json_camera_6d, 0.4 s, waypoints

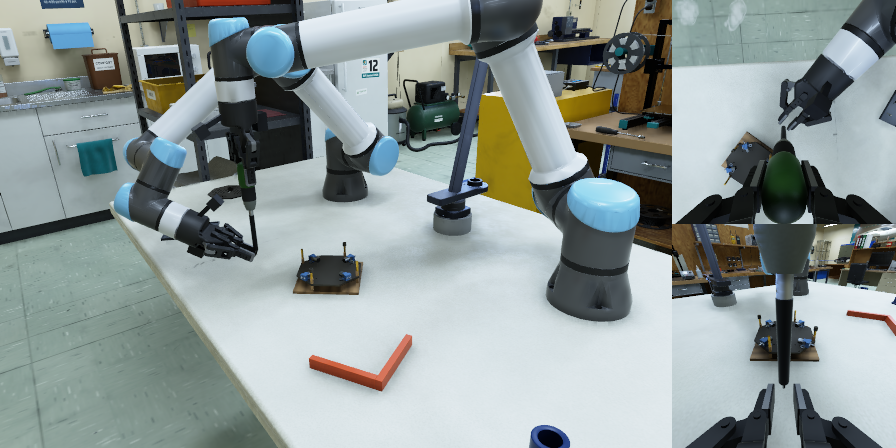R -204 61 1105, 91 40 6, -10 38 -92, 20. L -188 -109 1032, 5 92 39, -51 -31 80, 36. Camera 1295, -5 -92 -38
{"right": {"position": [-0.204, 0.061, 1.105], "rotation": [0.395, -0.831, -0.391, -0.104, 0.382, -0.918], "gripper": 0.020}, "left": {"position": [-0.188, -0.109, 1.032], "rotation": [-0.859, 0.239, -0.453, -0.510, -0.311, 0.802], "gripper": 0.036}}

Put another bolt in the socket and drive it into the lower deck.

{"right": {"position": [-0.201, 0.060, 1.104], "rotation": [0.396, -0.834, -0.384, -0.087, 0.382, -0.920], "gripper": 0.009}, "left": {"position": [-0.170, -0.125, 1.029], "rotation": [-0.822, 0.259, -0.507, -0.567, -0.295, 0.769], "gripper": 0.026}}
